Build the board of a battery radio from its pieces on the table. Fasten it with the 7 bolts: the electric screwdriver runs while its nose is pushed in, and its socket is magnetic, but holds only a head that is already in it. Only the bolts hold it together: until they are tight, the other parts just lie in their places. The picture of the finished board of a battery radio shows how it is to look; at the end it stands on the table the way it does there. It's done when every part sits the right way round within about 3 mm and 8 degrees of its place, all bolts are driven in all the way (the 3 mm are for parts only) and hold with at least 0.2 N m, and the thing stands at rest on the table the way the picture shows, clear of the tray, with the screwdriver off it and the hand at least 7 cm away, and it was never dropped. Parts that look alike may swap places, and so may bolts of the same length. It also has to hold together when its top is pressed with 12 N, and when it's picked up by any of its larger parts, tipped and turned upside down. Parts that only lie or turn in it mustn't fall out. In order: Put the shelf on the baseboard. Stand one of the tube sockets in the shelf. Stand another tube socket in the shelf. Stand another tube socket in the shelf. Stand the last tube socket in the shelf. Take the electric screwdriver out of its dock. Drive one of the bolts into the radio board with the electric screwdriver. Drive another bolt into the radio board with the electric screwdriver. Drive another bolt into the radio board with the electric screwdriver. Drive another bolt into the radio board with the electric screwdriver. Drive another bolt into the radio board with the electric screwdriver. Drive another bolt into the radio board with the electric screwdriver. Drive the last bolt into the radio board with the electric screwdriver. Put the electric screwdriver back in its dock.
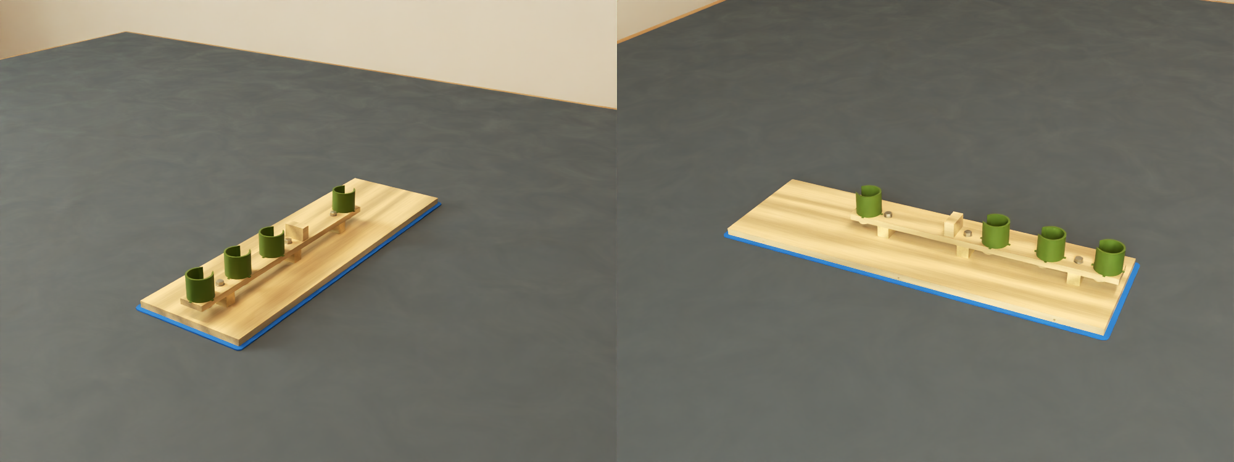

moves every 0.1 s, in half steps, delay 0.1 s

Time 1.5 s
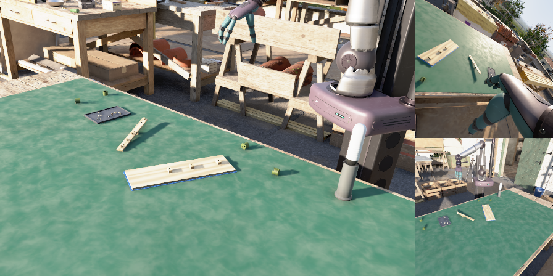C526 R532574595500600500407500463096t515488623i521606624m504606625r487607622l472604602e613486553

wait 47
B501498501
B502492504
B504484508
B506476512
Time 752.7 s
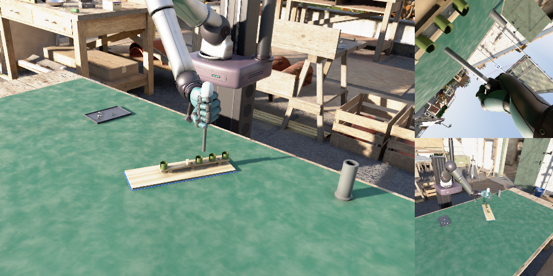C526 R499604487466501406594505466000t535565602i520538568m505537568r491532564l478531561e457526583

R505494506i502508488
hold
hold
Rl501509488
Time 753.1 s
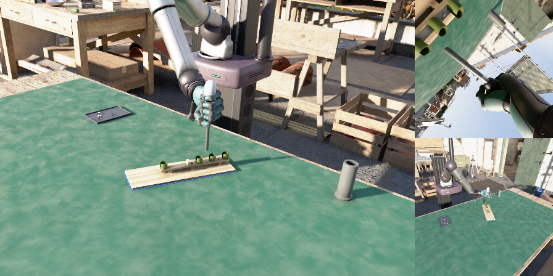C526 R501604488466501406594505466000t535565602i520538568m505537568r491532564l478531561e457526583

hold
Rr499510492
hold
hold
Rm500508489
hold
Ri501508488
Rr498510491
hold
hold
hold
hold
hold
hold
hold
Rr499510492
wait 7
Rr500510491
hold
hold
Ri500508488
Rl500509488
hold
hold
Rr499510492
Ri501508488
hold
hold
hold
Rr498510491
hold
Ri502508488
hold
hold
hold
hold
Rr499510491
hold
hold
hold
hold
Ri501508488
hold
hold
Rr500510492
hold
hold
hold
hold
hold
Rr499510491
hold
hold
hold
hold
hold
hold
Rr498510492
hold
hold
hold
Rr499510491
hold
hold
hold
hold
hold
Ri500508488
hold
hold
hold
Ri501508488
hold
hold
hold
Rr500510491
hold
Ri502508488l501509488
hold
hold
hold
Rr499510492
hold
hold
hold
hold
Rr498510491
Ri501508488l500509488
hold
hold
hold
R497492504
R489480510
R477470521502504499500
R459468539502506499500
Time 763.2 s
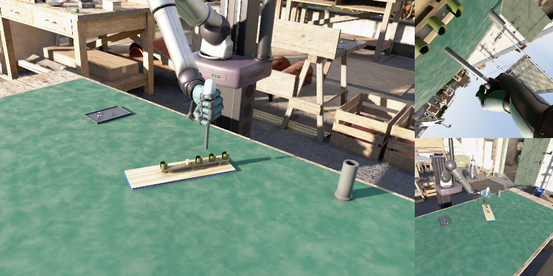C526 R500602488466501406594505466000t535565602i520538568m505537568r491532564l478531561e457525583

R440472558502508499500
R417478574500512500500r499510492e477466573
R401482587500514500500
R393488594500514500500
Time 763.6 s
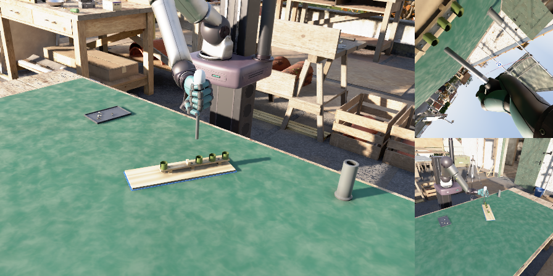C526 R491599497461502408592505461000t535565602i520538568m505537568r491532564l478531561e456519591

R390492597500514500500
R389498600500516500500
R390504602500516500500r500510491e479484585
R391506603500516500500
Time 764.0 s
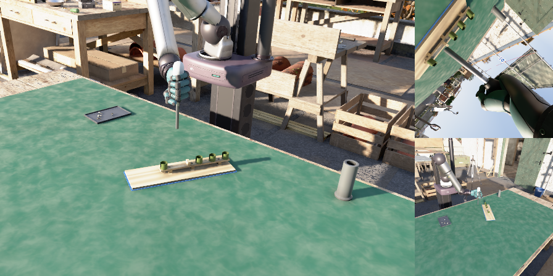C526 R474598512454501411589505455000t535565602i520538568m505537568r491532564l478531561e453514605

R390508606502516499500
R389508607502516499500
R389508607502516499500
R389508607500516500500i500508488
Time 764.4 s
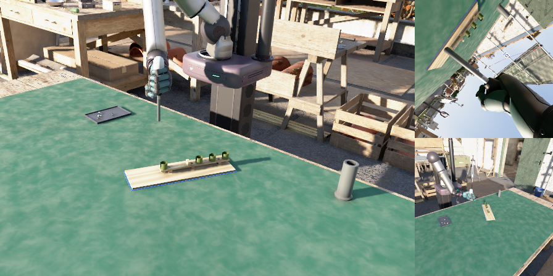C526 R457599528447501415585505447000t535565602i520538568m505537568r491532564l478531561e450512617

R390508606500516500500
R390510604500516500500r499510492e492502572
R390510604500516500500
R390514604502516499500
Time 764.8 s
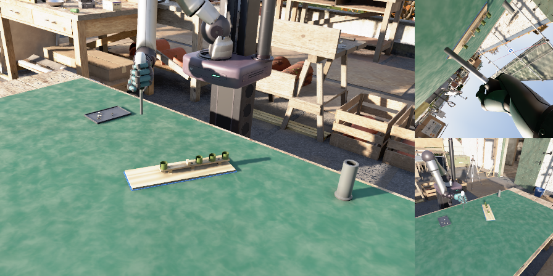C526 R439600544441501420580505441000t535565602i520538568m505537568r491532564l478531561e449511628

R391516603502516499500i501508488
R390520602502516499500
R391522599500516500500r498510491
R394524595500514500500
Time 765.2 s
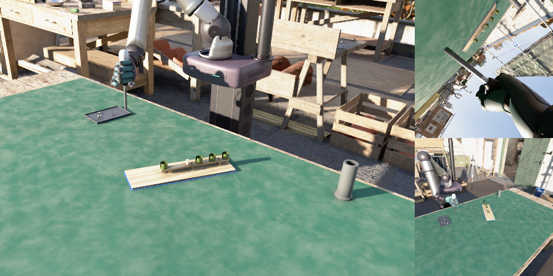C526 R422603560434501425575505434000t535565602i520538568m505537568r491532564l478531561e448513638

R403526591500514500500
R412526582502512499500i502508488
R423528573502512499500e481532537
R436528563502510499500
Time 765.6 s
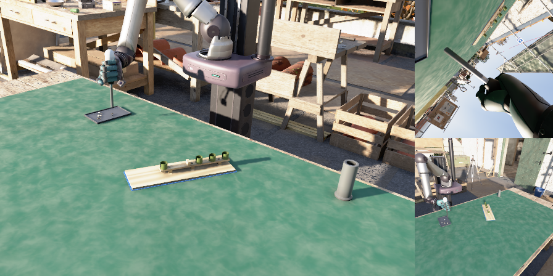C526 R407608574429501429571505430000t535565602i520538568m505537568r490532564l478531561e445517644

R451528550502508499500t499504498
R467528533
R481526516500504500500
R492518506r499510492
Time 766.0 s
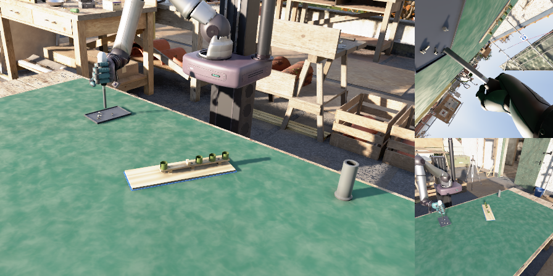C526 R399612581427501432568505427000t535565602i520538568m505537568r490532564l478531561e442522648

Rt499503498
hold
hold
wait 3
Rr500510492
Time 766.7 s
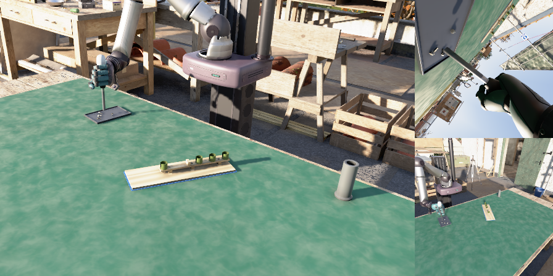C526 R398614582426501433567505426000t535565602i520538568m505537568r491532564l478531561e440524649

hold
Ri501508488
hold
hold
R503498501
Rr499510492
hold
hold
hold
hold
Rr498510491
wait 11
Rr499511492
R500498500
R491500500
R482502500
R476504501
R476504501501500497500
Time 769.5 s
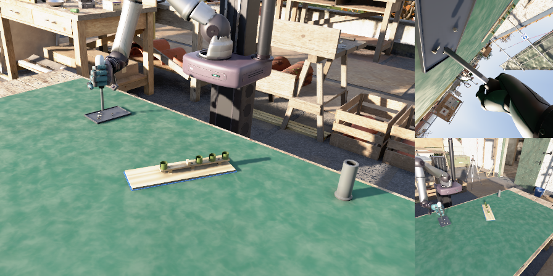C526 R396615582426501433567505426000t535565602i520538568m505537568r491532564l478531561e440525649

R482506500
R491508500t498502498
R498508501502500499500
R500506500r500510491
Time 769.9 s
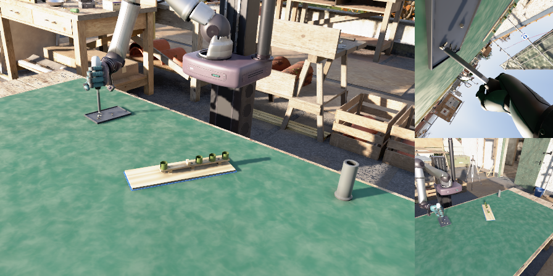C526 R393616582426501433567505426000t535565602i520538568m505537568r491532564l478531561e439527648

R501504502
R504504500502496499500
R512500496500482500500
R520500492500468500500r499510492
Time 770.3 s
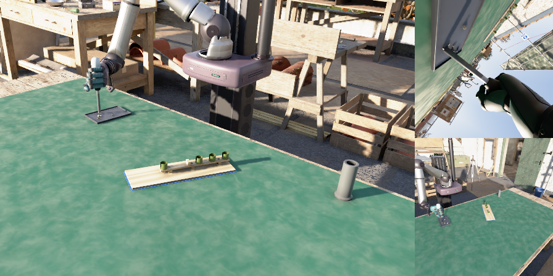C526 R393617582427502432568505427000t534565601i520538568m505537568r491532564l478531561e438528648

R528498488500456500500
R530498489500452500500
R533498490500450500500
R537500492500450500500
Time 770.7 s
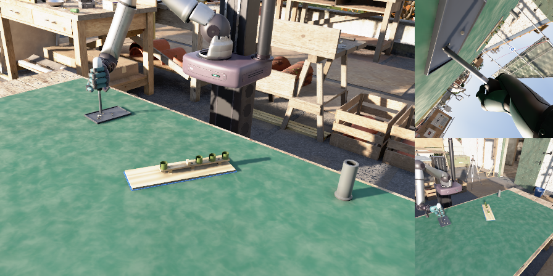C526 R397617579443502418582505443000t534565601i520538568m505537568r491532564l478531561e437529646

R539500493502450499500t499503499
R541502492502450499500
R540502495502450499500r498510492
R538500496500450500500
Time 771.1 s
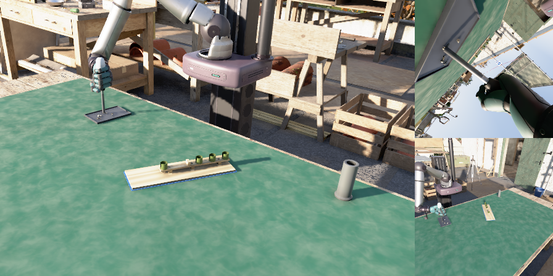C526 R404617578467502406594505467000t535565602i520538568m505537568r491532564l478531561e434532642

R538500499499454498500
R538500500499462498500
R537500501499474498500
R535500502498486501500
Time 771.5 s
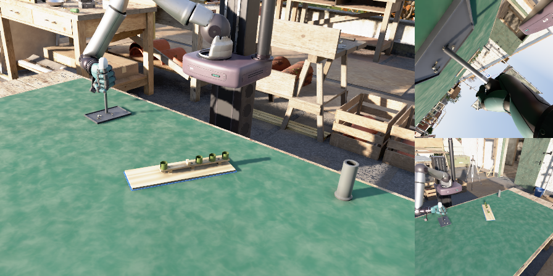C526 R410617577490503401599505490000t535565602i520538568m505537568r490532564l478531561e433535638

R531502504
R530502505
R530500505r499510491
R530500505
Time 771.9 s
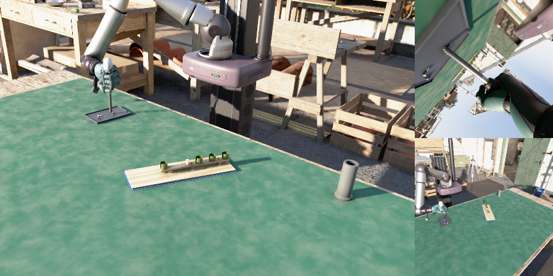C526 R415617578494503400600505494000t535565602i520538568m505537568r490532564l478531561e433535637

R530498505
R528500506
R528500506e505496513
R528500506
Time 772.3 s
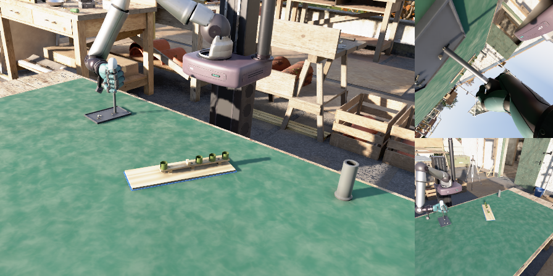C526 R419617578494503400600505494000t535565602i520538568m505537568r491532564l478531561e434533637

R530500505t500503498r500510492
R529498503
R527500504499508498500
R522500504499514498500
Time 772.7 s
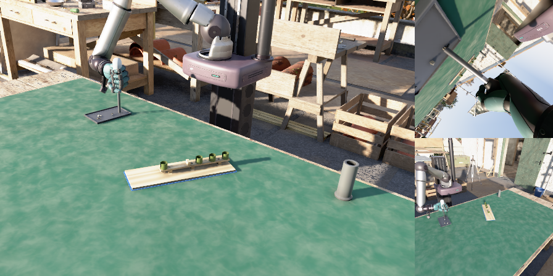C526 R423617579494503400600505494000t535565602i520538568m505537568r491532564l478531561e435531639

R518500504497524499500
R513500504498528501500
R513500504t499502498
R515500503r499510492
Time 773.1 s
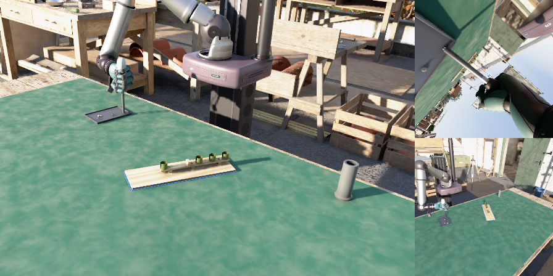C526 R425617579484502401599505484000t535565602i520538568m505537568r491532564l478531561e436529641

R514500502
R512500501
R510500502
hold
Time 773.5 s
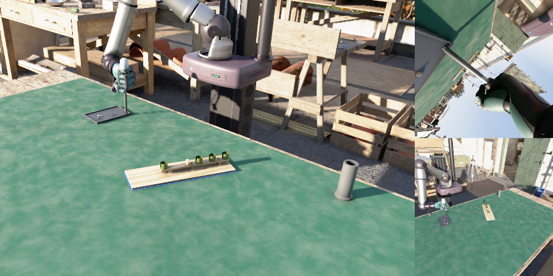C526 R427617580480503402598506481000t535565601i520538568m505537568r491532564l478531561e437528642

R507500501
R504498500r498510491
R504494500499502498500t498502499
R504492500
R504492500
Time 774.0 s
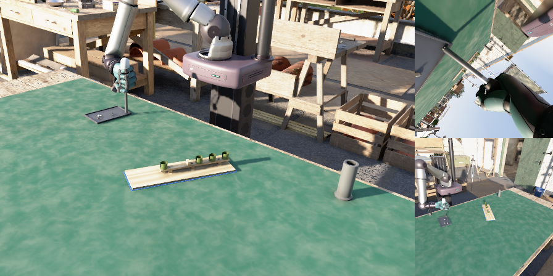C526 R427617579480502402598506481000t535565601i520538568m505537568r491532564l478531561e437527642

R503492501t499502499
hold
hold
hold
hold
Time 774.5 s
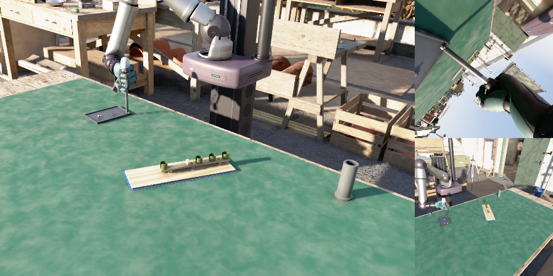C526 R427616579480502402598505480000t535565602i520538568m505537568r491532564l478531561e438527642

Rr499510492
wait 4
R499500498503504501500
R492502493510516497500
R483506484518528495500
R476508479525536492500
R470508477528540492500r500510492
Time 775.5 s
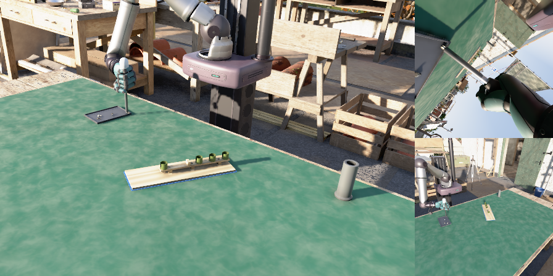C526 R425617578472506404596505472000t535565602i520538568m505537568r491532564l478531561e438525642

R467510479529542492500
R467512483529544492500
R466514486528544490500
R467516488528544490500
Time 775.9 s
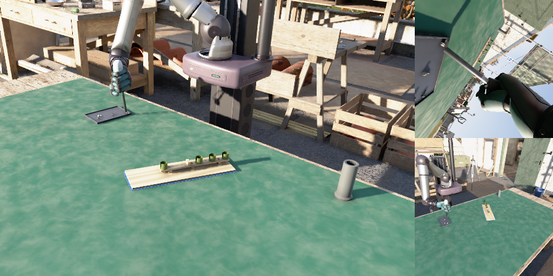C526 R419620575452521415588506452000t535565602i520538568m505537568r491532564l478531561e442520639

R468516490528544490500
R469516493530544489500r499510491
R470516498528544490500i501508489
R469518500528544490500t500502499
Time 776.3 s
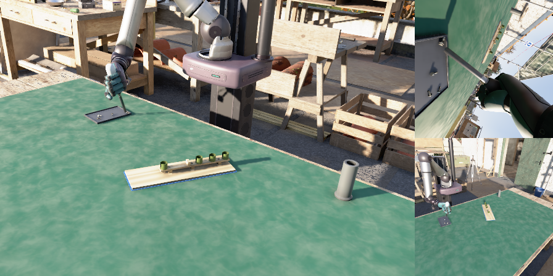C526 R413623574436536432575510434000t535565602i520538568m505537568r491532564l478531561e446514635

R470520502528544490500r498510492
R469518505528544490500
R471518506528544490500
R471516508528544490500
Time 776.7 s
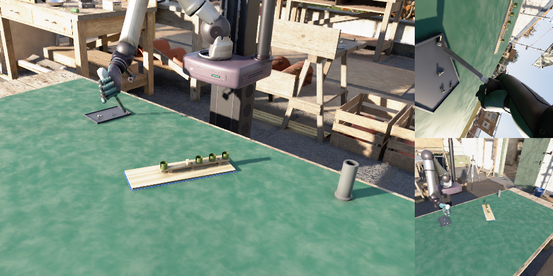C526 R407627575425548455559517421000t535565602i520538568m505537568r491532564l478531561e450510630

R472518512528544490500e523482466
R473518514528544490500
R475518517528544490500t499503499
R476516519528544490500
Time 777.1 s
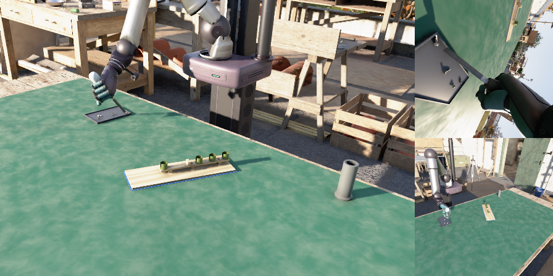C526 R402630578420557481540527412000t535565602i520538568m505537568r491532564l478531561e454507625

R475514522528544490500
R478514523528544490500
R479514524528542488500
R483514524526542489500
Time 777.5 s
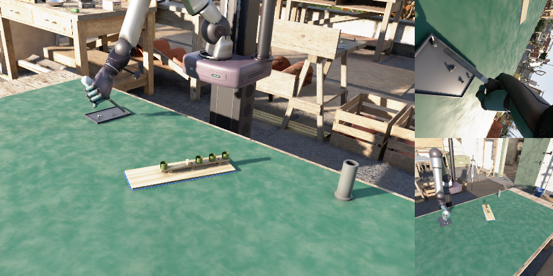C526 R398634582422562508521539410000t535565602i520538568m505537568r491532564l478531561e457506616

R485514528526540489500r499510491
R487514527525540492500t498503498
R488512529527540491500
R491510530525540492500
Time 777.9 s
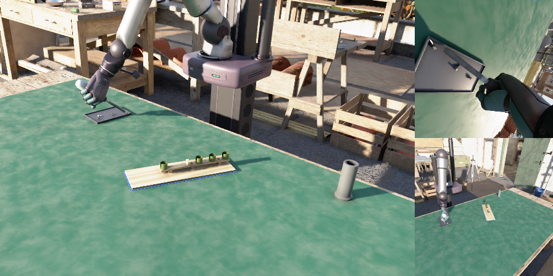C526 R396637587430563533505550413000t535565602i520538568m505537568r491532564l478531561e462507603

R491508531525540492500
R494508532525540492500
R494506532526540493500
R497506533528540492500r500510492
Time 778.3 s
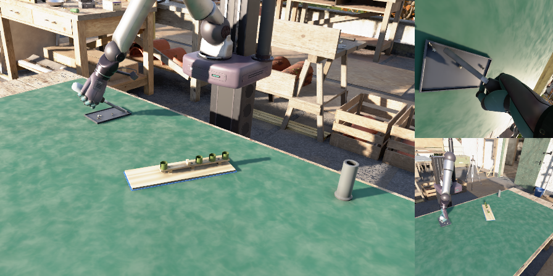C526 R395638593442561555490561421000t535565602i520538568m505537568r491532563l478531561e468511589

R499504532527540491500
R501504533525540492500
R502502535525540492500
R505502536525540492500
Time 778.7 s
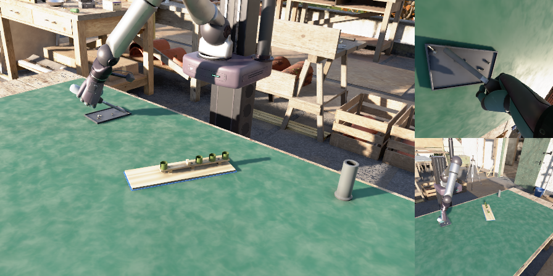C526 R395639598459554573478572434000t535565602i520538568m505537568r491532564l478531561e472518576

R507502535525540492500t499502497
R508502532523538493500
R507500521518526495500r499510492
Rt499502499i502507488
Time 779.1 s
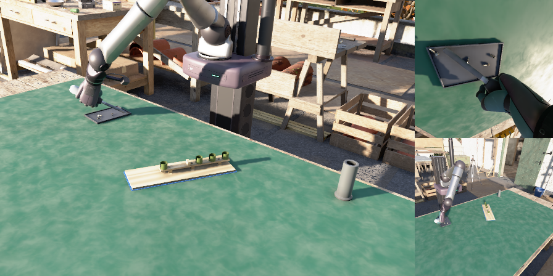C526 R397640604478545586469581450000t535566601i520538568m505537568r491532564l478531561e473527569

R503498505504506498500
R502498504
hold
Rt499502499
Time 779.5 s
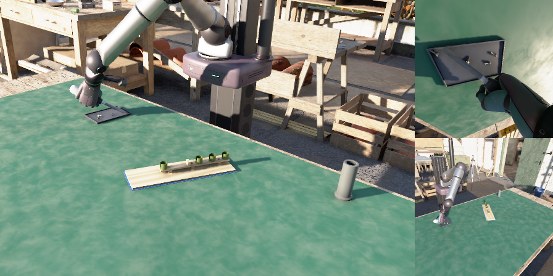C526 R397640605482542589468583454000t535565601i520538568m505537568r491532564l478531561e473530567

Rr498510492
R501498502496500502500
Re504502498
Ri501508489
hold
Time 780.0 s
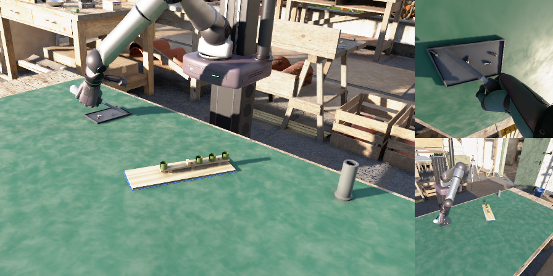C526 R397640605482543589467582453000t535565601i520538568m505537568r490532564l478531561e473530567

Rt499502500
hold
hold
hold
Rt499503498r499510491
hold
hold
hold
Rt499503498m500509490
hold
Rr500510492
Rm500508490
Rt499503497
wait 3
Rr499510492
Rt499502499
Ri501508489m500508489
hold
hold
Rt499502499
Rr498510491
R501498502497500499500
R499500507491498500500
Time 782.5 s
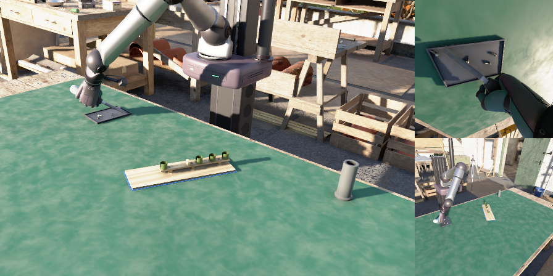C526 R397640605482543588467582453000t535566601i520538568m505537568r491532564l478531561e474530566

R499502512485494501500t499502500
R498504519479494504500
R499506521476492506500
R499506521476492506500r499510492
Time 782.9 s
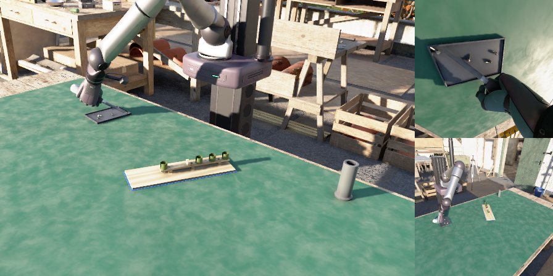C526 R397641606479549585468579447000t535565603i520538568m505537568r490532563l478531561e472527569

R500508518474492507500t499503498
R500510509470488507500
R500510500466486508500
R504506498474488507500
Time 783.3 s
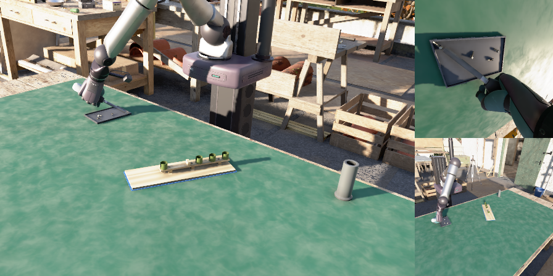C526 R397643608473559576468570436000t535565602i520538568m505537568r491532564l478531561e468521577

R506500499484492504500
R508498498492496502500
R507498501498500501500t499503497
R507498505512508496500
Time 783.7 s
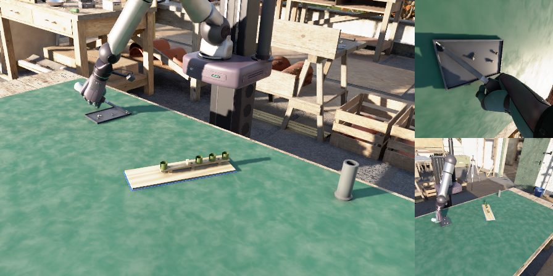C526 R397643608469564570469563428000t535565602i520538568m505537568r491532564l478531561e464516586

R508496512526514493500r500510492
R508494512537520490500
R508492512545522490500
R507488510546522492500t499502499
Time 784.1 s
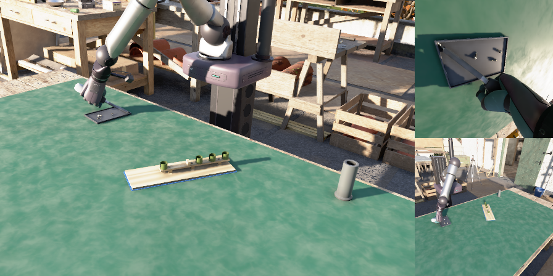C526 R398643610476556579468572439000t535566601i520538568m505537568r491532564l478531561e468521578

R509484509547522496500
R511480508548522498500
R511478508549522499500
R512476505549522499500
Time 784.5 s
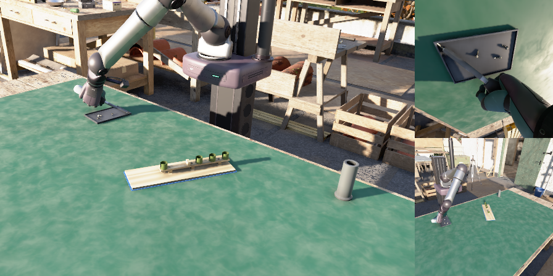C526 R400640612488535593464586463000t535566601i520538568m505537568r491532564l478531561e474533564

R511476503547522500500
R513476503546522499500r499510491
R512476501546522499500
R512478501546522499500t499502499
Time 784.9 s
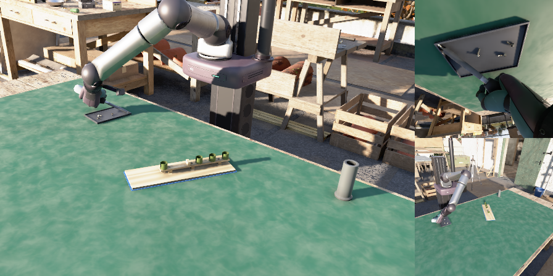C526 R402636612500511599462592490000t535566601i520538568m505537568r491532563l478531561e477547557

R509478500547522500500r498510492e497596481
R511478499547522500500
R510478497547522500500
R509478495546522499500i501507488
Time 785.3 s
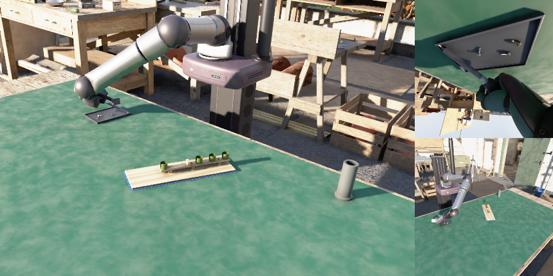C526 R404632612511486598463591517000t535565602i520538568m505537568r491532564l478531561e477560553

R506480495546522499500
R507482492546522499500t499502500
R508482489547522500500
R509482491547522500500r499510492
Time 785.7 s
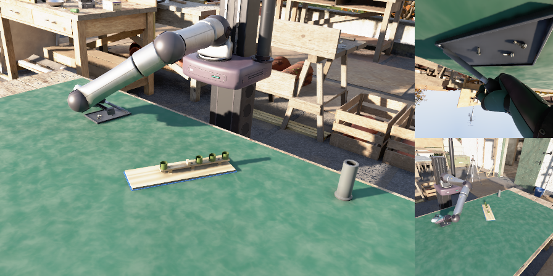C526 R406628611522462590468584544000t535565602i520538568m505537568r490532563l478531561e474573554

R509484491543520500500t498502498
R506488495531516500500
R505490497
Rt499503498
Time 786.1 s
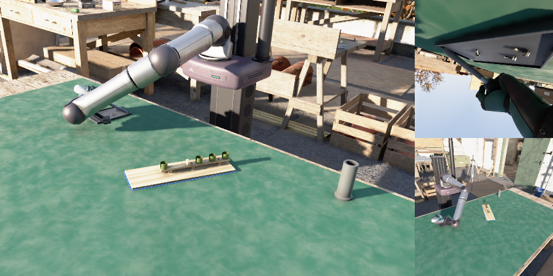C526 R407625608530444577473572563000t534565602i520538568m505537568r491532564l478531561e470584557

R503492501i501508489m500508488
R503494501
R503492501
R501492502
